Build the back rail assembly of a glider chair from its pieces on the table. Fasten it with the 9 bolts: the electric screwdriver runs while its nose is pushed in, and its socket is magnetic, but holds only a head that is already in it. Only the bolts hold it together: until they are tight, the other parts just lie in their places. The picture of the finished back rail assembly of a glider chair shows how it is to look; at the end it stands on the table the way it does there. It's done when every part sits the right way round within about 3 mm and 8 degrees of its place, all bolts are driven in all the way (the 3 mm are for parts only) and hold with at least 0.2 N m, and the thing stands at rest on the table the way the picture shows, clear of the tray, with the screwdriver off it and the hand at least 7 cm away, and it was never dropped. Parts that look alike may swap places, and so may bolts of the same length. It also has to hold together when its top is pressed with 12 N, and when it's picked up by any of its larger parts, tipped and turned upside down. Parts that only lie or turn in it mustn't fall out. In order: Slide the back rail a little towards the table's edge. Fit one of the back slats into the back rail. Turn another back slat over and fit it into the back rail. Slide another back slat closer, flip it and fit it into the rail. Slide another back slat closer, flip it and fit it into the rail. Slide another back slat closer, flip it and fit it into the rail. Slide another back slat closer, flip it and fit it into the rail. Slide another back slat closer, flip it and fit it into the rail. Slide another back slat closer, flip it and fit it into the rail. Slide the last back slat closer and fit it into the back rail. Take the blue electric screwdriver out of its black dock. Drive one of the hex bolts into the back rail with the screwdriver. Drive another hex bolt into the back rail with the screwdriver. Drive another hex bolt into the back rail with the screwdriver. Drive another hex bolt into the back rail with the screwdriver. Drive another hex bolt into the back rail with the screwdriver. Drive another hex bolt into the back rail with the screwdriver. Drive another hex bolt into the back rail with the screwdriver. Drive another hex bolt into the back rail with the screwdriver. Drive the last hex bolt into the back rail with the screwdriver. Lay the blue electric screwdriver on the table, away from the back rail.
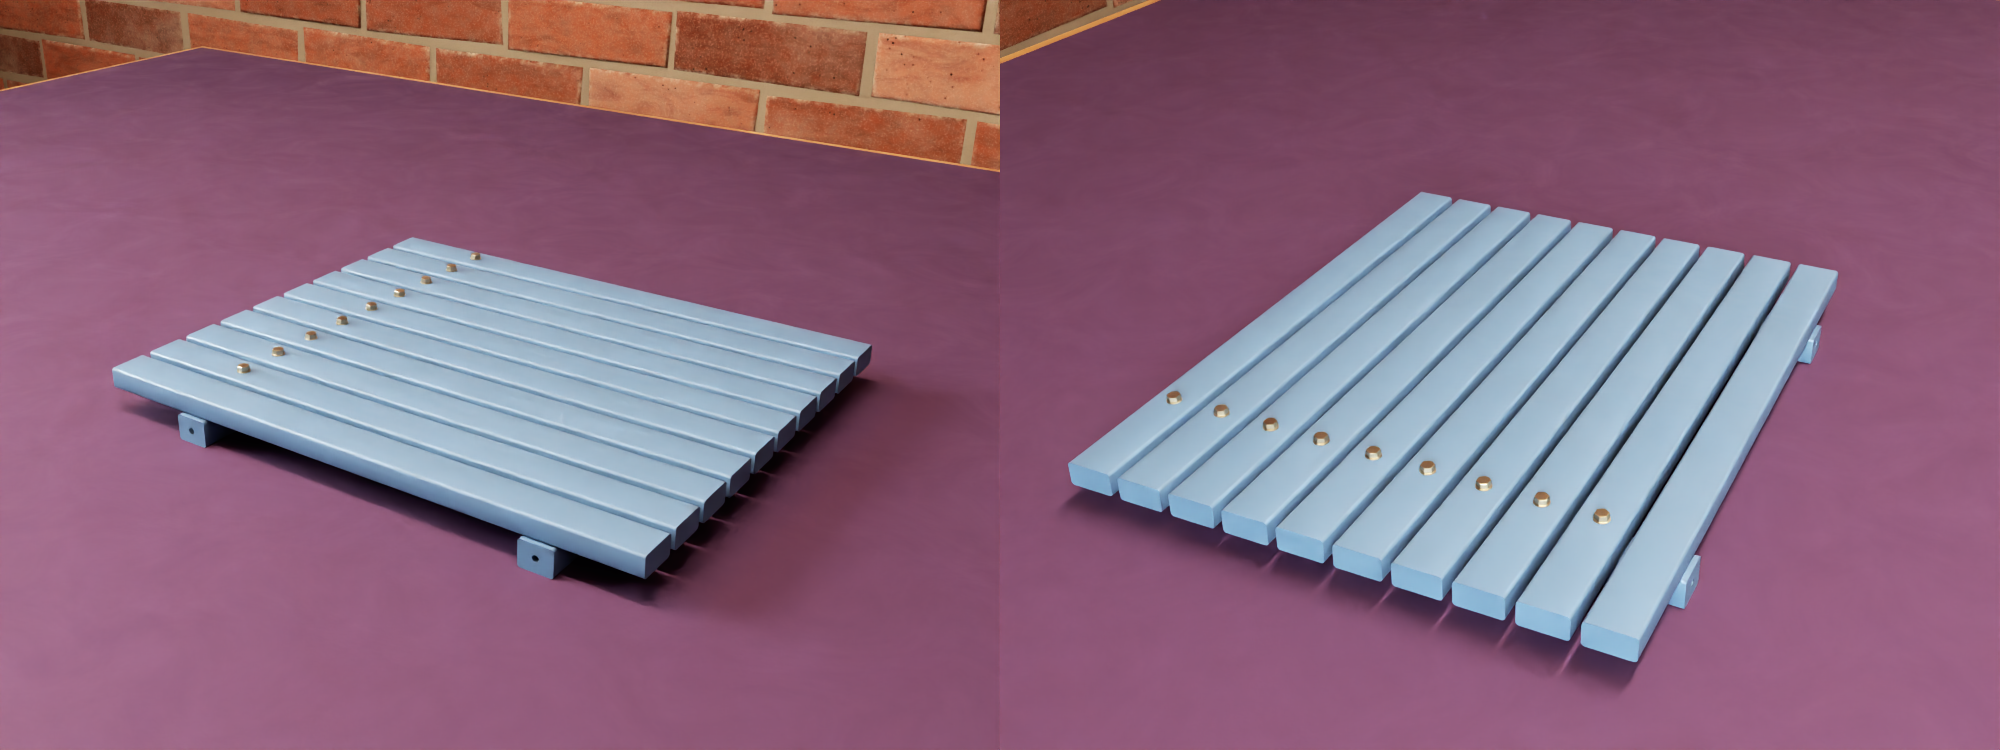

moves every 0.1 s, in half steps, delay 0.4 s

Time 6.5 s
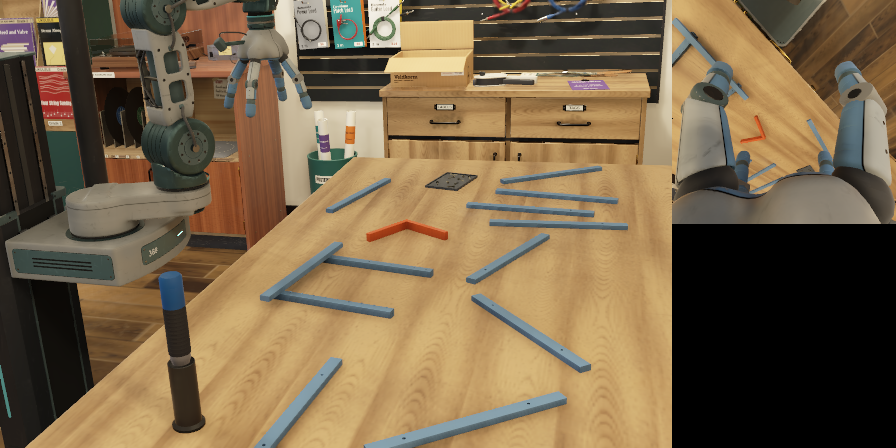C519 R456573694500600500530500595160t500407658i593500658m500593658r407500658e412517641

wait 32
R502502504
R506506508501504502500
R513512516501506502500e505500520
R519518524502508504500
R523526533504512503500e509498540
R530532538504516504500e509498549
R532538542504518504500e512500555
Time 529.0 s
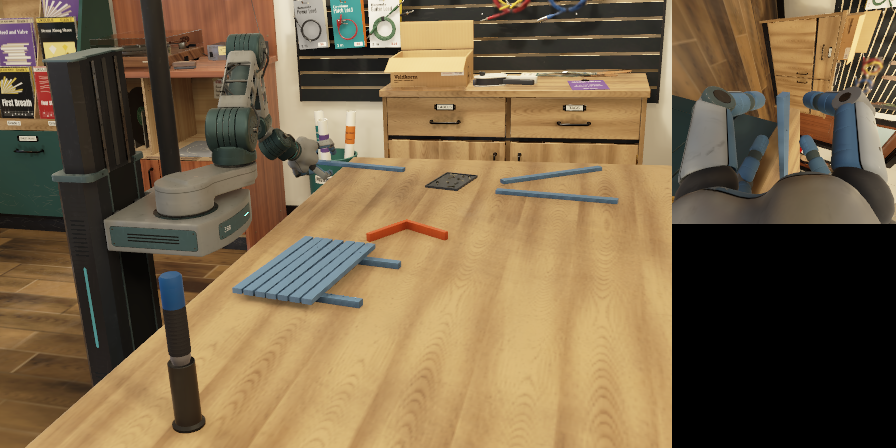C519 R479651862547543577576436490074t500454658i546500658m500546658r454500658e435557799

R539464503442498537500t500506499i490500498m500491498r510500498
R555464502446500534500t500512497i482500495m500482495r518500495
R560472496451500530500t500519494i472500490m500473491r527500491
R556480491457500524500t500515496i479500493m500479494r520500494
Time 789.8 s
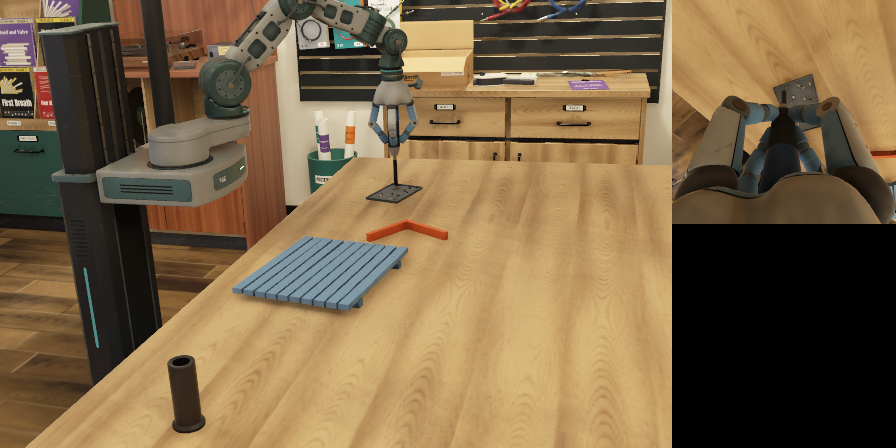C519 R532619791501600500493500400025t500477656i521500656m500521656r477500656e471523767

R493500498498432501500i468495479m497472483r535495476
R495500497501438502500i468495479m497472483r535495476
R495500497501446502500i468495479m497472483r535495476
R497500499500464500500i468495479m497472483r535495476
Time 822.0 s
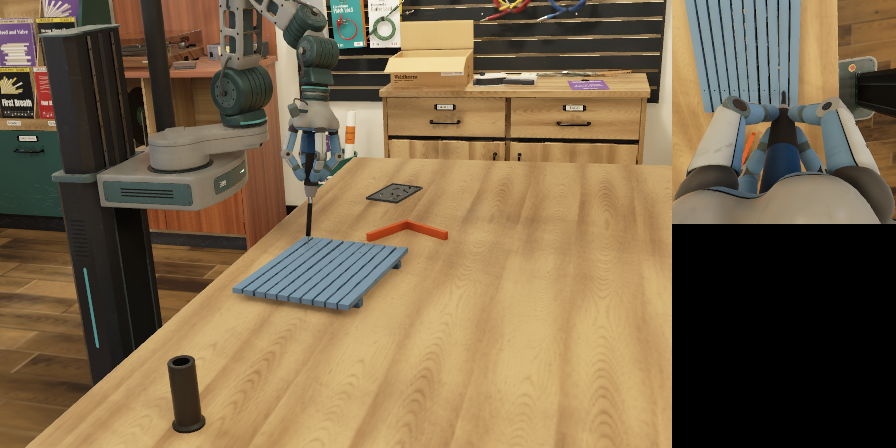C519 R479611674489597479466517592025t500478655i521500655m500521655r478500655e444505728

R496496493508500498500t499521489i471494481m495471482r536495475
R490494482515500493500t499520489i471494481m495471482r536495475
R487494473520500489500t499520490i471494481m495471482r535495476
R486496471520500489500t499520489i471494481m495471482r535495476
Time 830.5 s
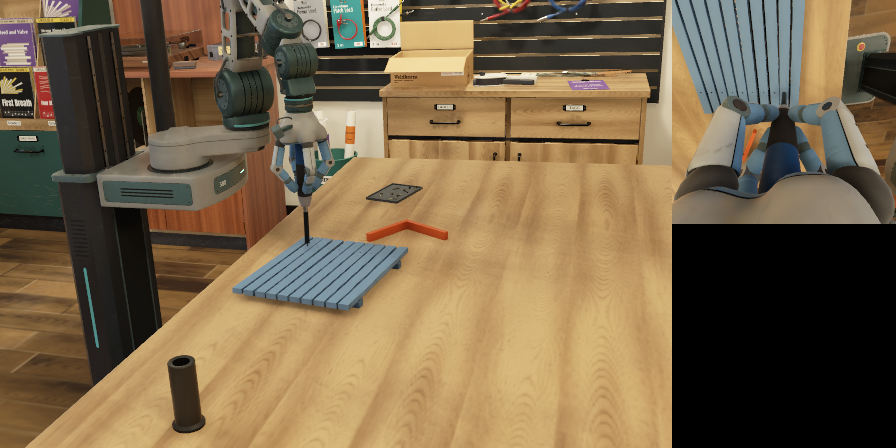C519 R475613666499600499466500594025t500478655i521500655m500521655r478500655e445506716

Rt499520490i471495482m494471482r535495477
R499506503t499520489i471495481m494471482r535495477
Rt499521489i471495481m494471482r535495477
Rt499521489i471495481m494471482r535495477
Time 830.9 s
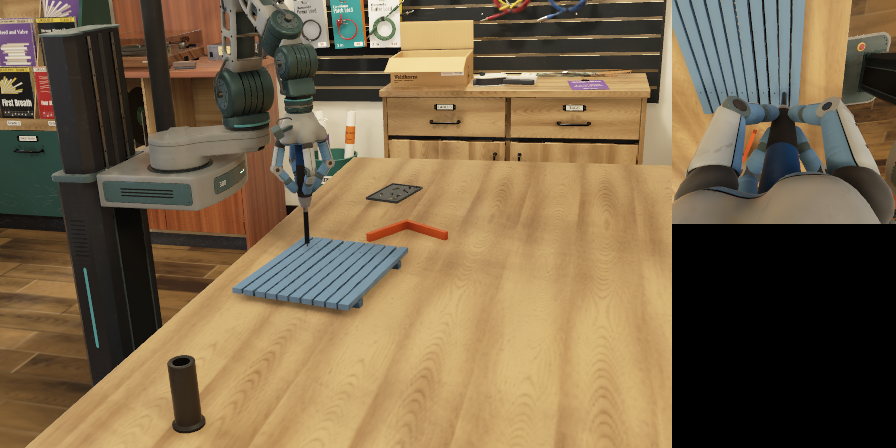C519 R475614666499600499466501594025t500478655i521500655m500521655r478500655e445506716

Rt499520489i471495481m494471482r535495477
R500506500t499520490i471495481m494471482r535495477
Rt499520490i471495482m494471482r535495477
Rt499520489i471495481m494471482r535495477
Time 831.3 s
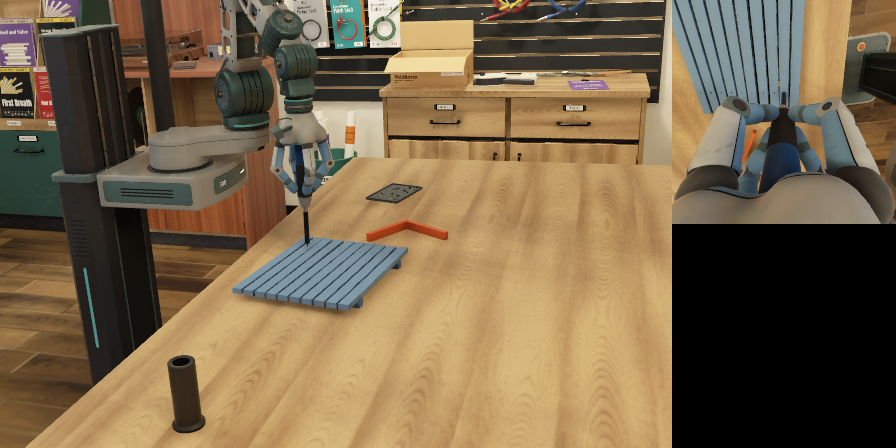C519 R475614666499600499466501594025t500478655i521500655m500521655r478500655e445506716

R500506500t499521489i471495481m494471482r535495477
Rt499521489i471495481m494471482r535495477
Rt499521489i471495481m494471482r535495477
Rt499520489i471495481m494471482r535495477
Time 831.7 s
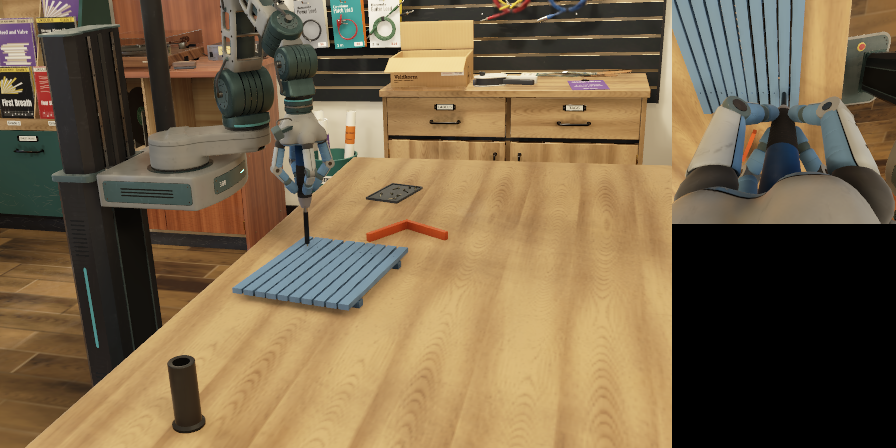C519 R475614666499600499466501594025t500478655i521500655m500521655r478500655e445506716

Rt499520489i471495481m494471482r535495477
R500506500t499521489i471495481m494471482r535495477
Rt499521489i471495481m494471482r535495477
Rt499521489i471495481m494471482r535495477
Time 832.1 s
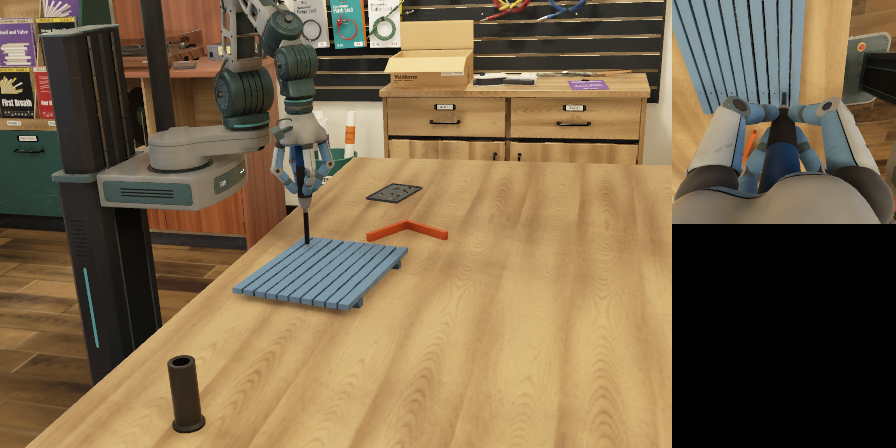C519 R475614666499600499466501594025t500478655i521500655m500521655r478500655e445506716

R499506503t499520489i471495481m494471482r535495477
Rt499520489i471495481m494471482r535495477
Rt499520489i471495481m494471482r535495477
R500506500t499521489i471495481m494471482r535495477
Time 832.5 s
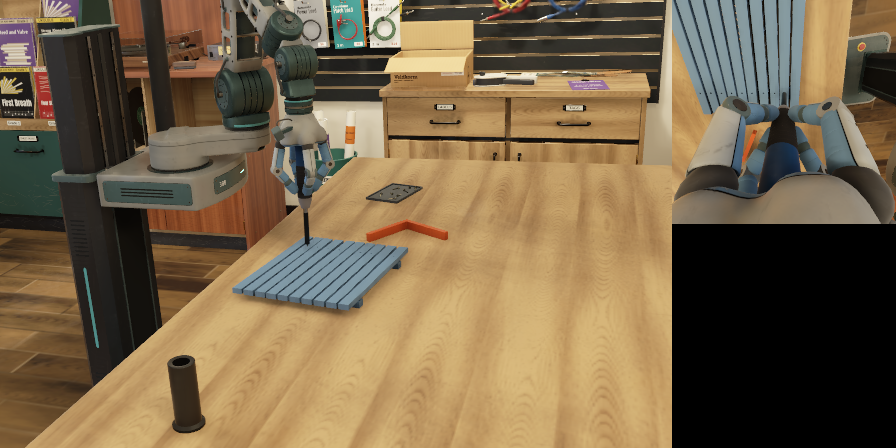C519 R475614666499600499466501594025t500478655i521500655m500521655r478500655e445506716

Rt499521489i471495481m494471482r535495477
Rt499520489i471495481m494471482r535495477e454496456
Rt499520490i471495482m494471482r535495477
Rt499520490i471495482m494471482r536495476
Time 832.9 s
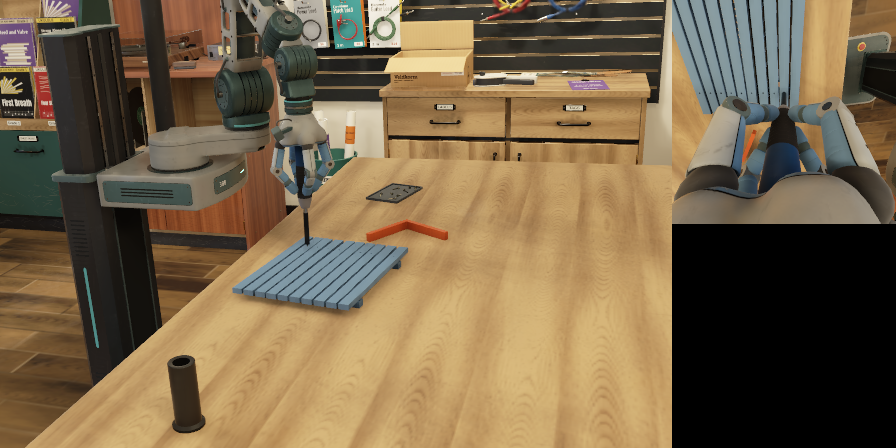C519 R475614666499600499466501594025t500478655i521500655m500521655r478500655e445506716

Rt499521489i471495482m494471482r535495476
Rt499521489i471495482m494471482r534495477
R501506502t499521489i471495482m494471482r535495477
Rt499521489i471495482m494471482r535495476
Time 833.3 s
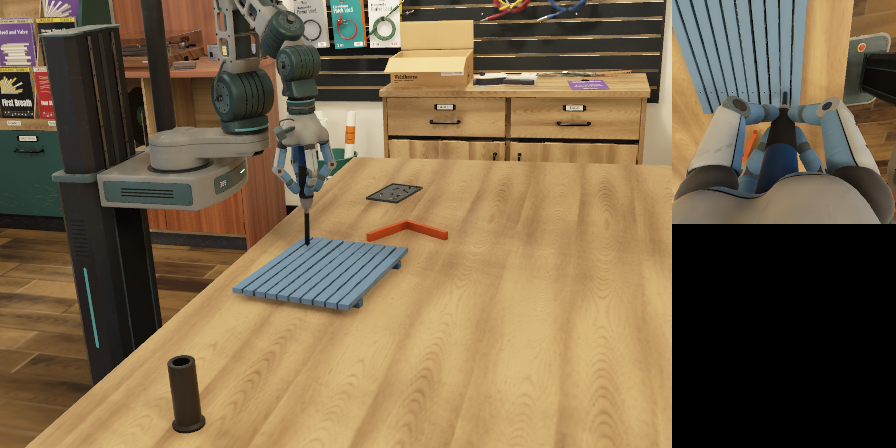C519 R475615666499600499466501594025t500478655i521500655m500521655r478500655e441505712

R498506501t499521489i471495482m494471482r535495476
Rt499521489i471495482m494471482r535495477
R500506500t499521489i471495482m494471482r535495477
Rt499521489i471495482m494471482r535495477
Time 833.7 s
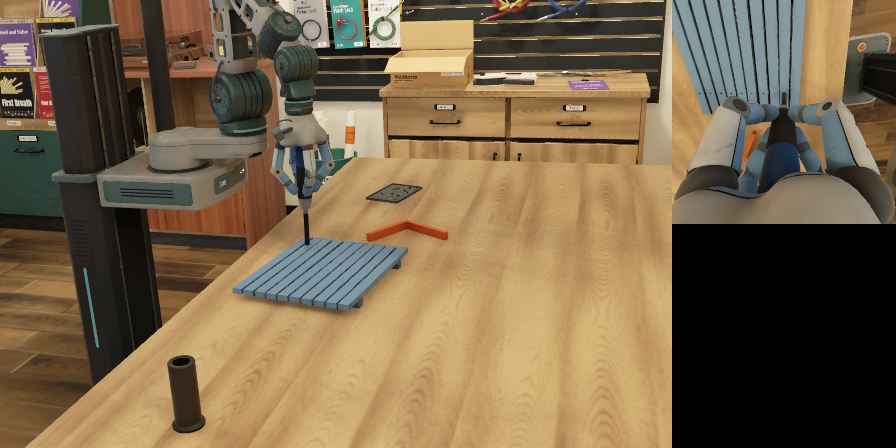C519 R475615666499600499466501594025t500478656i521500655m500521655r478500655e439505711

Rt499521489i471495482m494471482r535495477
R498506501t499521489i471495482m494471482r535495477
Rt499521489i471495482m494471482r535495477
R500506500t499521489i471495482m494471482r535495477
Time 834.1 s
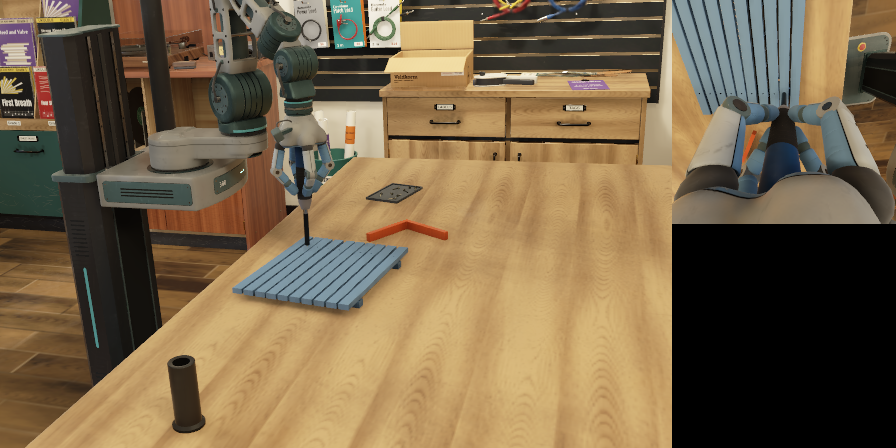C519 R475615666499600499466501594025t500478655i521500655m500521655r478500655e439505711

Rt499521489i471495482m494471482r535495477
R500506500t499521489i471495482m494471482r535495477
Rt499521489i471495482m494471482r535495477
Rt499521489i471495482m494471482r535495477
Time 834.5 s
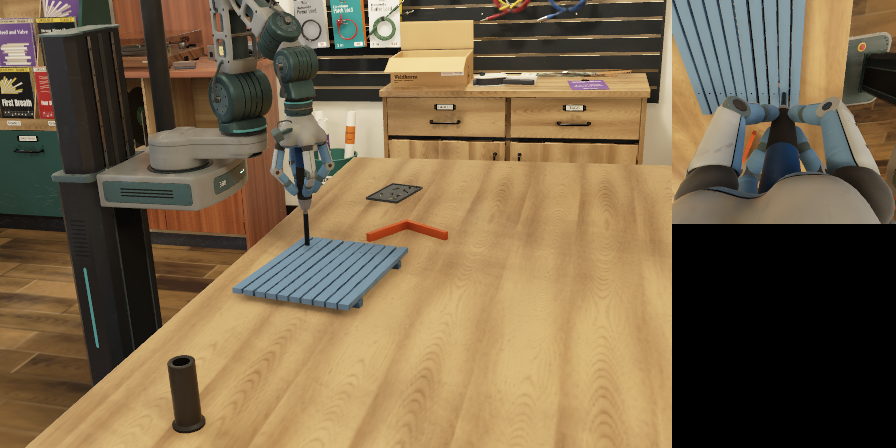C519 R475615666499600499466501594025t500478655i521500655m500521655r478500655e439505711

Rt499521489i471495482m494471482r535495477
R498506501t499521489i471495482m494471482r535495477
Rt499521489i471495482m494471482r535495477
R500506500t499521489i471495482m494471482r535495477
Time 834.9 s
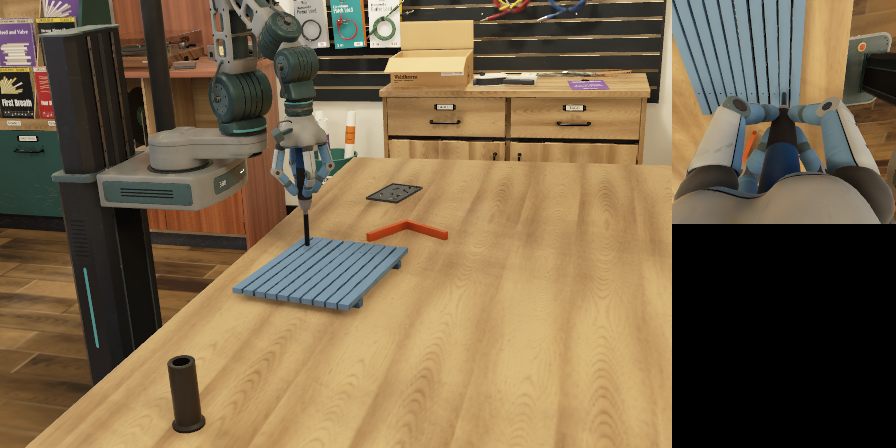C519 R475615666499600499466501594025t500478655i521500655m500521655r478500655e440505710

R501506502t499521489i471495482m494471482r535495477
Rt499521489i471495482m494471482r535495477
Rt499521489i471495482m494471482r535495477
Rt499521489i471495482m494471482r535495477
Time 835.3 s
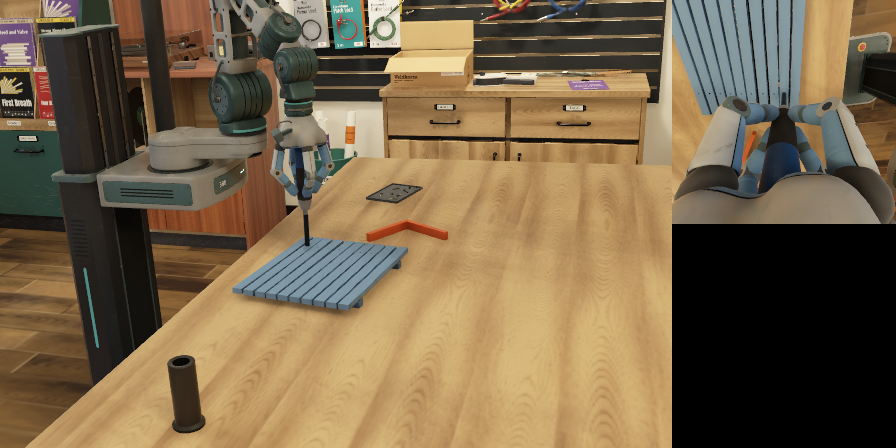C519 R475615666499600499466501594025t500478655i521500655m500521655r478500655e440505710

R500506500t499521489i471495482m494471482r535495477
Rt499521489i471495482m494471482r536495476
Rt499521489i471495482m494471482r535495476
Rt499520489i471495481m494471482r534495477e479500473
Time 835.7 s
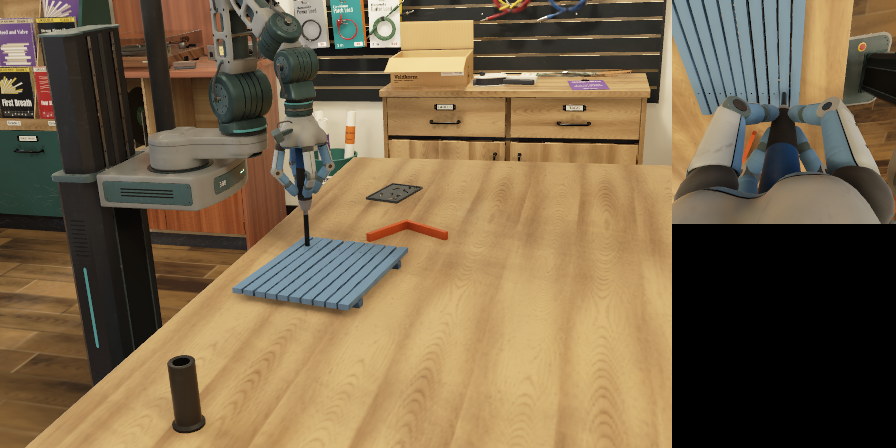C519 R475615666499600499466501594025t500478655i521500655m500521655r478500655e440505710

Rt499521489i471495482m494471482r534495478
Rt499521489i471495482m494471482r535495477
Rt499521489i471495482m494471482r534495477
R502506506497500503500t499520489i471495482m494471482r535495477
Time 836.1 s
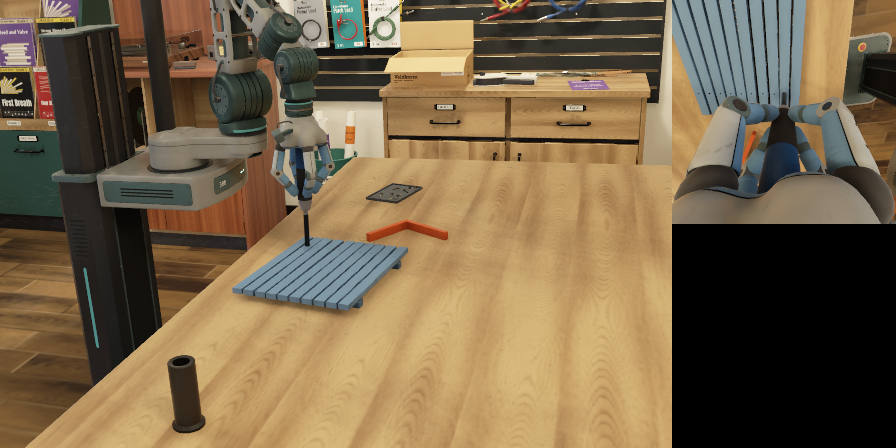C519 R475616666499600499466501594025t500478656i521500655m500521655r478500655e440505710

R507506517486500509500t499520490i471495482m494471482r535495477e516502529
R515508533475500512500t499521489i471495482m494471482r534495477
R520508542470500516500t499521489i471495482m494471482r534495478
R516508535473500515500t499520489i471495481m494471482r535495476
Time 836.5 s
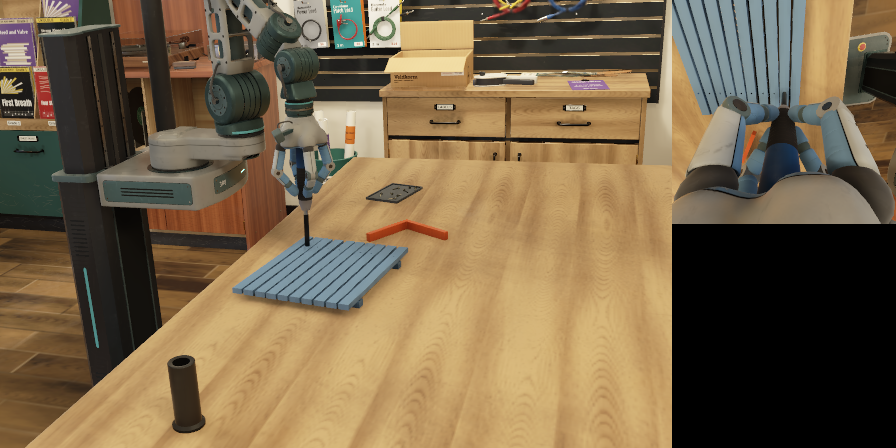C519 R475616666499600499466501594025t500478655i521500655m500521655r478500655e437505707

R512504524480500511500t499520490i471495482m494471482r535495476
R507502517487500506500t499520489i471495482m494471482r535495477
R503500510493500504500t499521489i471495482m494471482r535495477
R502498506494500502500t499521489i471495482m494471482r535495477
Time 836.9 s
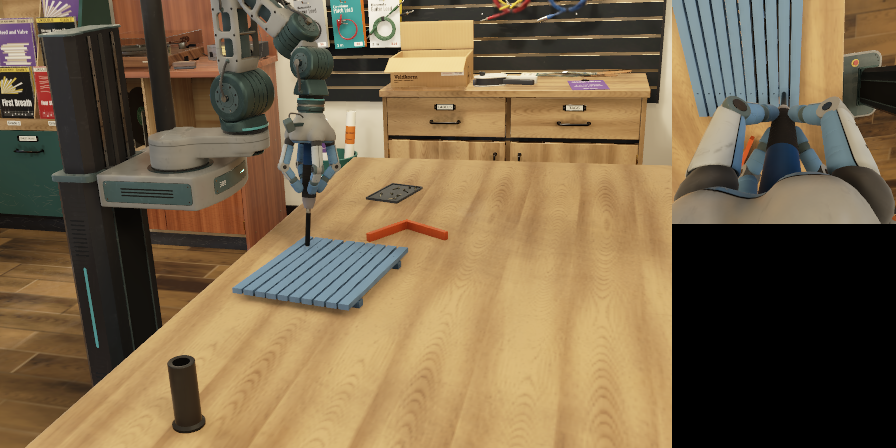C519 R478616672490598482466514593025t500478655i521500655m500521655r478500655e440505714

R501494504t499521489i471495482m494471482r535495477
R501492502t499521488i471495481m494471482r535495476
R500488500t499521489i471495482m494471482r535495476
R500482500t499521488i471495481m494471482r534495477
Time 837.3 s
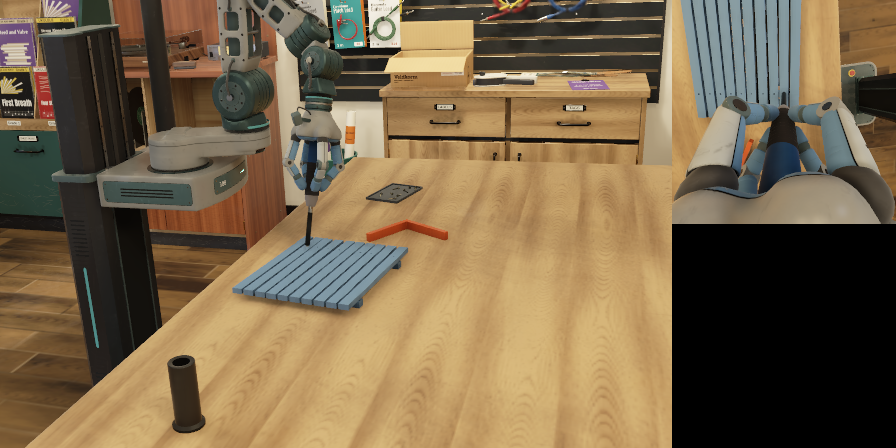C519 R479616674486596474465520592025t500478656i521500655m500521655r478500655e443505718

R498476501501500502500t499521488i471495481m494471482r533495478
R501476504t499521489i471495482m494471482r535495477e490500514
R505480509500502500500t499520490i471495482m494471482r535495477
R509482520499504498500t499520490i471495482m494471482r535495477
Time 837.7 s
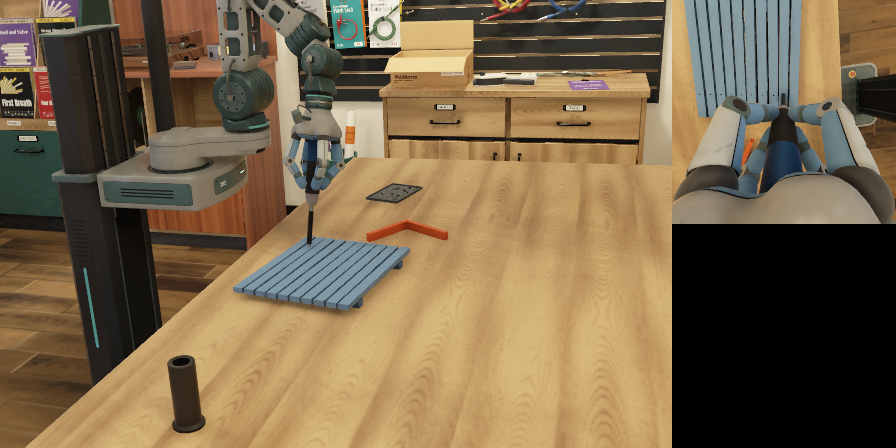C519 R479615674486595473465521591025t500478655i521500655m500522656r478500655e442505719

R516480529501506497500t499521489i471495482m494471482r535495477
R522476541503510495500t499521489i471495482m494471482r535495477
R527472552503512495500t499521489i471495482m494471482r535495477
R531468564503514495500t499521489i471495482m494471482r535495477
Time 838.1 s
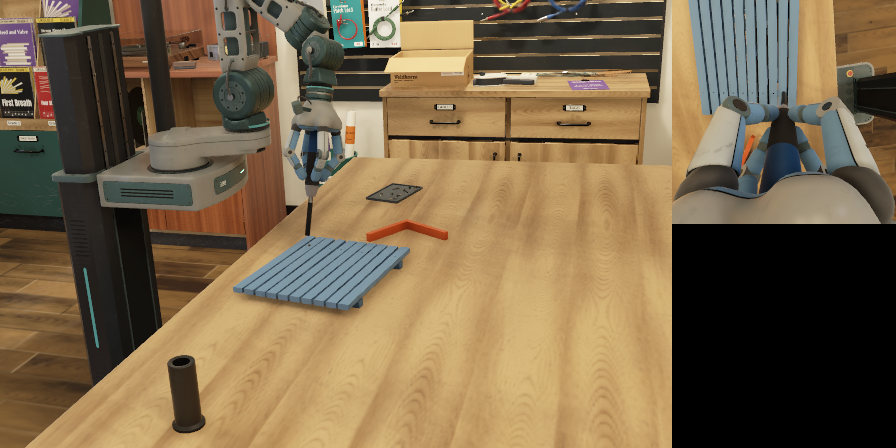C519 R480610676486595473466521592025t500478655i521500655m500522656r478500655e440505721

R539470574504516494500t499521489i471495482m494471482r535495477
R543472581504520492500t499521489i471495482m494471482r535495477
R545476586504520492500t499521489i471495482m494471482r535495477
R543482589504520492500t499521489i471495482m494471482r535495477
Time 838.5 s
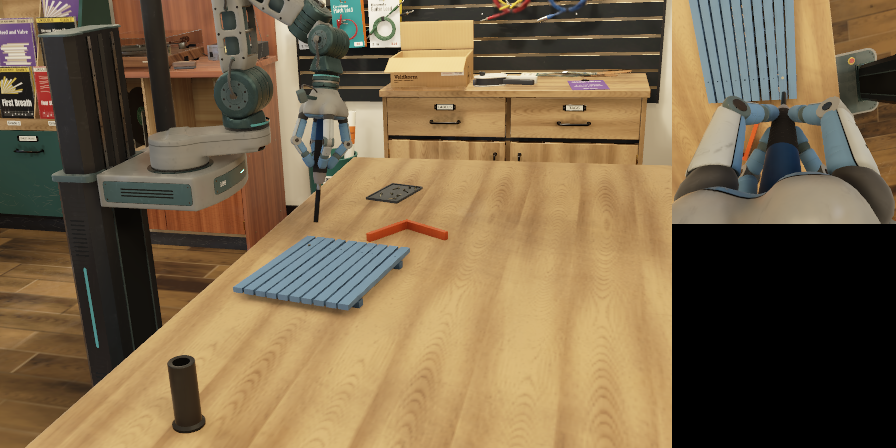C519 R485605685487596476473520594025t500478655i521500655m500522656r478500655e438505725

R543486589506522492500t499521489i471495482m494471482r535495477
R545488588506522492500t499521489i471495482m494471482r535495476
R545490588506520494500t499521489i471495482m494471482r535495476
R546494590506520494500t499521489i471495482m494471482r535495476e528504533
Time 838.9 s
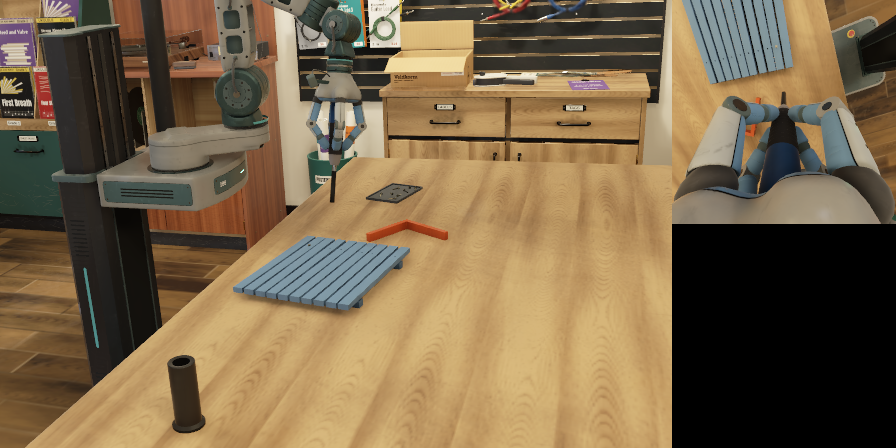C519 R494600703489597479488519597025t500478655i521500655m500522656r478500655e438505730

R546498590506522494500t499521489i471495482m494471482r535495477
R546500590506522492500t499521489i471495482m494471482r535495477
R545504588506520492500t499521489i471495482m494471482r535495476
R547508588506520494500t499521489i471495482m494471482r535495476
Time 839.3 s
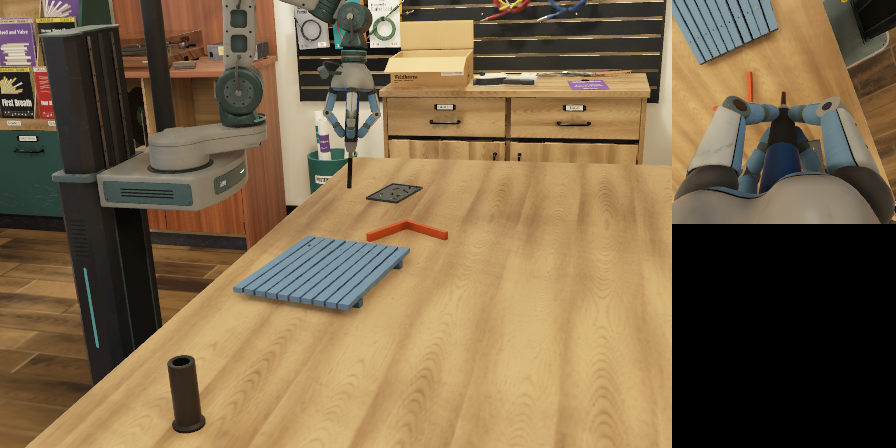C519 R503598722491598484504516599025t500478655i521500655m500522656r478500655e443505735

R548510590506520494500t499521489i471495482m494471482r535495476
R547512588506522494500t499521489i471495482m494471482r535495476
R545516588506522494500t499521489i471495482m494471482r535495476
R545520586508520493500t499521489i471495482m494471482r535495476
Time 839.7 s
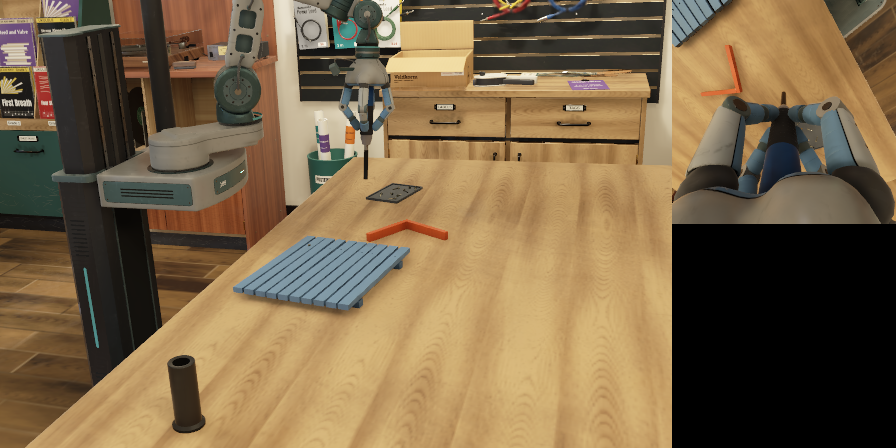C519 R513598741494599489520512597025t500478655i521500655m500522656r478500655e449507742

R544524585508520493500t499521489i471495482m494471482r535495476
R540526579507518496500t499521489i471495482m494471482r536495476
R535528569505516496500t499521489i471495482m494471482r535495476
R531526557505514496500t499521489i471495482m494471482r535495476
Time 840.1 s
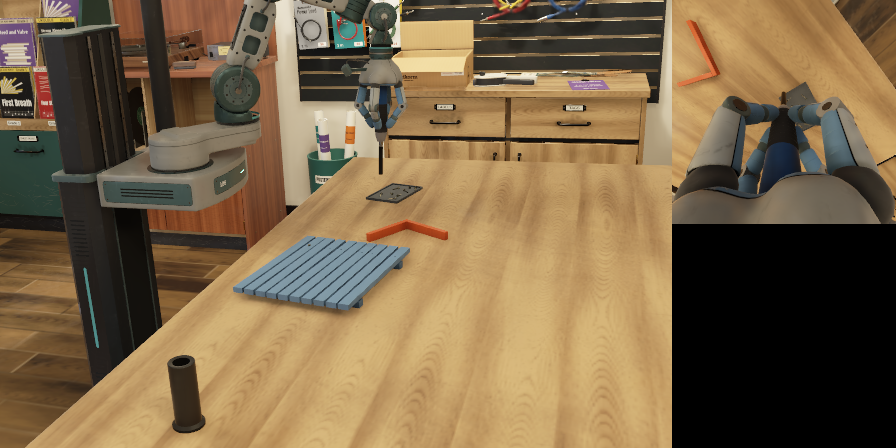C519 R523602760496600493536508593025t500478655i521500655m500522656r478500655e459511749

R525522544505510496500t499521489i471495482m494471482r535495477
R520520536505508496500t499521489i471495482m494471482r536495476
R515516527503506497500t499521489i471495482m494471482r536495476
R511512520504504499500t499521489i471495482m494471482r535495476
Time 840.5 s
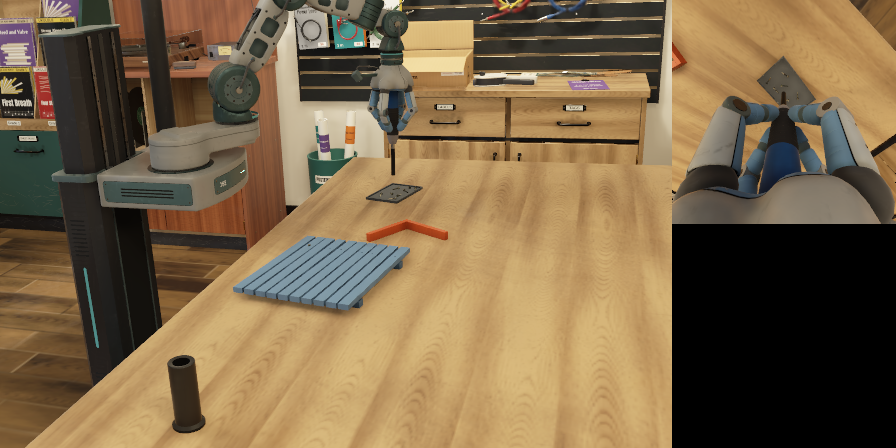C519 R531608776498600497548504588025t500478655i521500655m500522656r478500655e467517756

R506508513502504499500t499521489i471495482m494471482r535495477
R506504506t499521489i471495482m494471482r535495477
R504502507501502497500t499521489i471495482m494471482r535495477
Rt499521489i471495482m494471482r535495477
